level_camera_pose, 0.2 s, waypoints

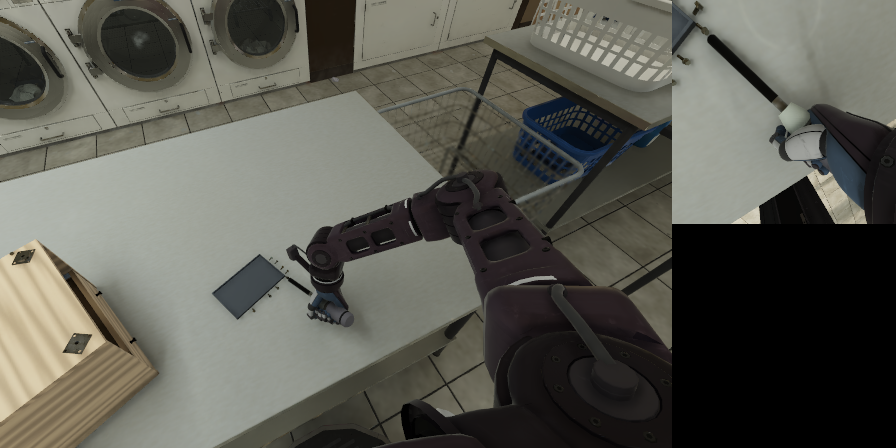R -47 668 253, -43 61 -67, 56 76 34, 0, tips 30 53 86, 16 30 60, 4 28 60, -7 25 55, -18 24 55. Base. Head -26 51. Camera 698, 0 78 62, 100 0 0
R488667313457561433556576534000t500500500i500500500m500500500r500500500l500500500 B500500500 E500500

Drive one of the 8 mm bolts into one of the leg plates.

R488667313458561433556576534000t499503499i501509484m500508488r499511491l500509484 E501500
